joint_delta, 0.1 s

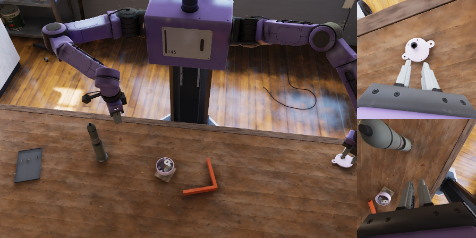R joints 99 62 87 119 -47 -113 -27, 438 -227 937, 0 1 -100, -86 -50 -1, 15. L joints 138 54 -19 67 -9 -63 -48, 422 671 825, 0 1 -100, 46 89 1, 28. Torso joints 689. Base. Camera 1179 113 1923, -61 -9 -79, -14 99 0

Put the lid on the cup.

R500500500499501500500500 L548515471549441552409510 B500500500
